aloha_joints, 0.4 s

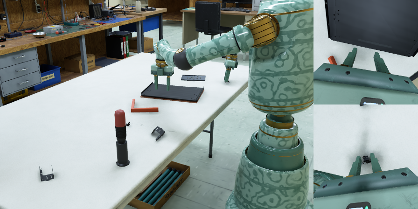R joints 51 71 -73 120 82 -74 -133, 383 -311 22, 12 12 -99, 42 -90 -6, 27. L joints 73 16 -70 66 97 -109 4, 577 111 67, 1 0 -100, -98 -22 -1, 51. Torso joints 297. Base. Camera -249 1512 648, 48 -79 -38, -86 -52 -2
[1.271, 0.273, -1.229, 1.153, 1.697, -1.905, 0.069, 0.46, 0.882, 1.243, -1.272, 2.090, 1.424, -1.299, -2.320, 0.25, 0.297, 0.000, 0.000, 0.000]

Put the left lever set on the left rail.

[1.271, 0.273, -1.229, 1.153, 1.697, -1.905, 0.069, 0.46, 0.878, 1.240, -1.273, 2.088, 1.416, -1.295, -2.319, 0.25, 0.297, 0.000, 0.000, 0.000]
